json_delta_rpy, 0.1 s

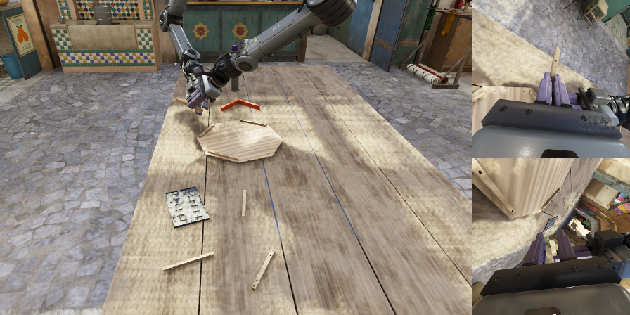R 330 8 121, 57 71 -41, -30 64 71, 27. L 377 5 157, 31 -64 -70, -57 -72 40, 8. Base. Camera 1108 771 595, -67 -51 -54, -61 79 1

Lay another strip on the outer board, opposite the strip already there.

{"right": {"position": {"x": -4.4, "y": -5.6, "z": 2.8}}, "left": {"grip": 0.00}}
